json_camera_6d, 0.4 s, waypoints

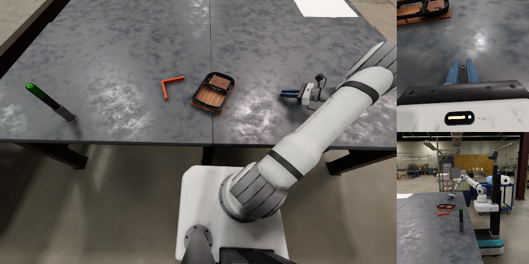R 446 -204 828, -75 -19 64, 54 -74 41, 14. Base. Camera 658, 0 -48 -88
{"arm": {"position": [0.446, -0.204, 0.828], "rotation": [-0.394, -0.644, -0.656, 0.536, -0.741, 0.405], "gripper": 0.014}, "base": [0.000, 0.000, 0.000]}

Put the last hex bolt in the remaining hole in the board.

{"arm": {"position": [0.444, -0.200, 0.837], "rotation": [-0.395, -0.643, -0.656, 0.535, -0.742, 0.404], "gripper": 0.014}, "base": [0.000, 0.000, 0.000]}
